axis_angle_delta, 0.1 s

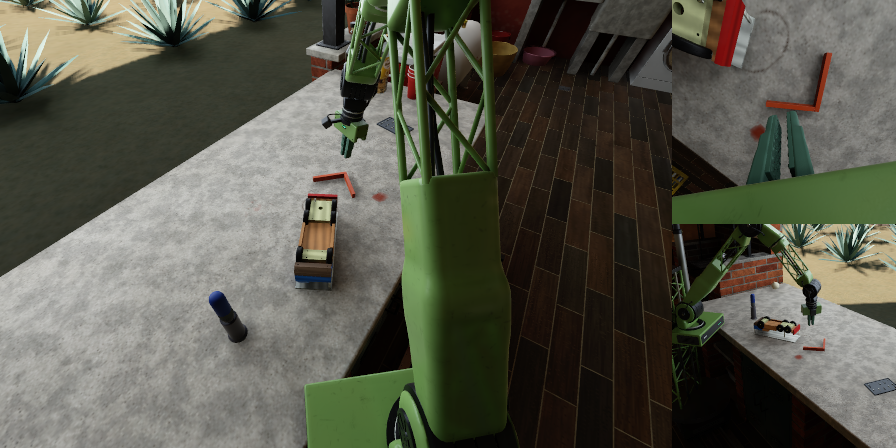R 831 40 155, -2 13 -99, 90 44 4, 10. Base. Head -8 48. Camera 18 184 739, 66 -9 -74, -14 -99 0

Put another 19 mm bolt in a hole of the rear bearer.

position: 4.2 -3.6 -0.1; rotation: -0.88 -0.43 0.19 8.3
head: 0.1 0.0
